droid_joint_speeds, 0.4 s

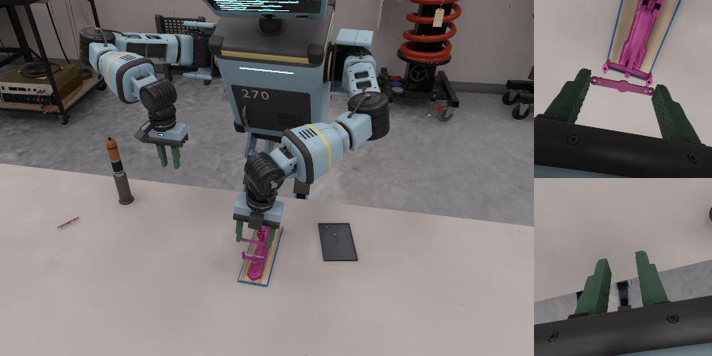R joints 135 45 -108 113 -80 80 65, 461 -201 202, 0 1 -100, 1 -100 -1, 28. L joints 118 17 -102 65 101 -74 52, 619 92 129, 1 -13 -99, -10 99 -13, 66. Torso joints 412. Base. Camera 1311 312 861, -77 -21 -60, -26 97 0

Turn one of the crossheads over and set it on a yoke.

[0.00, 0.00, 0.00, 0.00, 0.00, 0.00, 0.00, 0.75, -0.07, -0.05, -0.04, -0.08, -0.09, 0.02, -0.09, 0.49, 0.000, 0.000, 0.000, 0.000]
